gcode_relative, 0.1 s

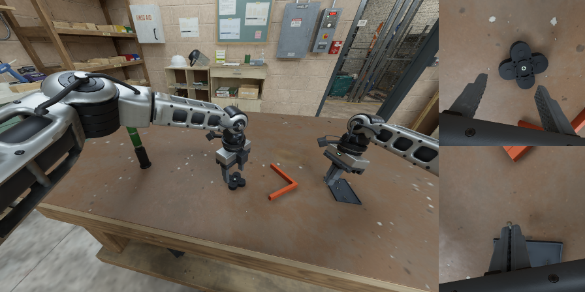R 508 -352 53, -15 16 -98, 99 10 -14, 2. L 497 -17 77, 6 -6 -100, 73 -67 9, 65. Base. Camera 128 7 448, 82 6 -57, 8 -100 0

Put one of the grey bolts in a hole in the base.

T1 G91 G1 X-5.1 Y22.2 Z3.0 A3.0 B1.5 C2.7 S0.0
T2 G91 G1 X-6.4 Y1.8 Z5.2 A-0.2 B-1.7 C-6.7 S59.8
